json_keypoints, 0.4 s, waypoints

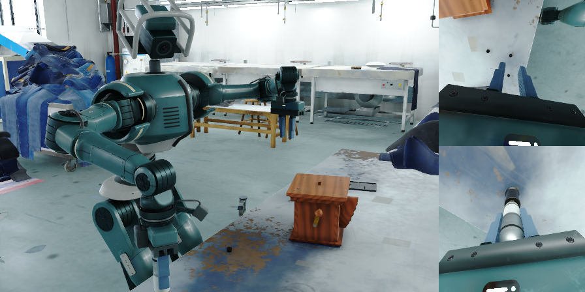R 447 -584 155, 0 0 -100, 76 -64 0, 32. L 399 260 272, 0 0 -100, -98 17 0, 25. Base. Camera 946 -1248 623, -46 85 -24, 88 47 -2
{"right": {"points": [446.8, -583.8, 274.7, 427.4, -567.1, 154.7, 466.8, -600.3, 154.8]}, "left": {"points": [398.6, 259.9, 391.9, 376.4, 263.9, 271.9, 421.2, 256.0, 271.9]}, "base": [0.0, 0.0, 0.000]}

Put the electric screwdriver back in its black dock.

{"right": {"points": [446.4, -584.0, 265.8, 439.3, -577.2, 145.8, 454.8, -590.2, 145.8]}, "left": {"points": [398.2, 260.0, 392.0, 376.1, 264.0, 272.0, 420.8, 256.1, 272.1]}, "base": [0.0, -0.1, 0.000]}
